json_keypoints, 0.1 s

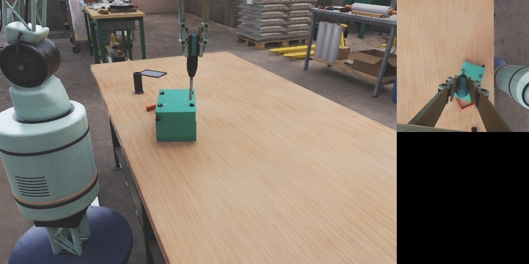R 78 -511 315, -2 3 -100, -26 97 3, 33. Base. Camera -928 -573 538, 89 4 -46, 5 -100 0
{"arm": {"points": [79.7, -515.0, 434.5, 84.4, -537.0, 313.6, 70.8, -485.5, 315.5]}, "base": [0.0, 0.0, 0.000]}

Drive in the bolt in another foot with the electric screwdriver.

{"arm": {"points": [102.1, -540.5, 430.6, 94.9, -546.9, 309.3, 84.9, -508.3, 314.5]}, "base": [0.0, 0.1, 0.000]}
